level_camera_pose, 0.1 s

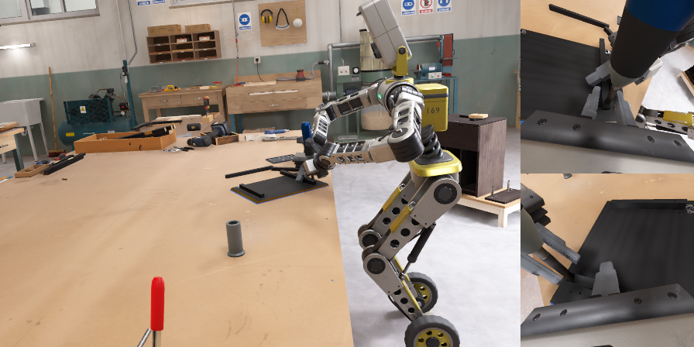R 111 498 1716, -46 58 -68, -83 -1 56, 0. L 155 466 1679, -24 52 82, 94 -10 34, 26. Base. Camera 521, -2 26 97, 100 8 0
R528624679454558432417499556000 L539617670476552582594490534026 B500500500

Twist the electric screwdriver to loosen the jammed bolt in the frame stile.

R528630680455562435418500557000 L539617670499549587599489507026
